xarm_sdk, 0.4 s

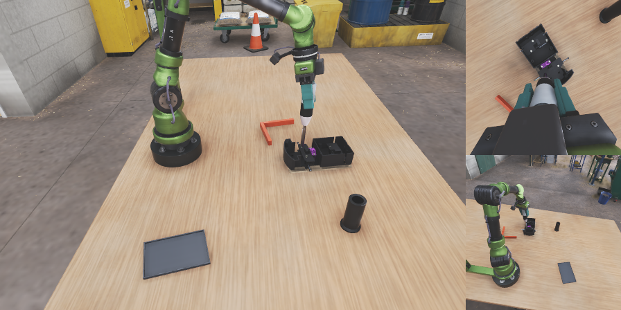R 426 -23 194, 17 -13 -98, -28 -96 8, 39. Camera 260 -793 579, -7 80 -60, 100 5 -5
arm.set_servo_cartesian([426.3, -22.9, 194.1, 175.2, -11.5, -15.3])
arm.set_gripper_position(357)

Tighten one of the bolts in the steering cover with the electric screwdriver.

arm.set_servo_cartesian([426.7, -23.7, 188.0, 175.2, -11.5, -15.3])
arm.set_gripper_position(270)
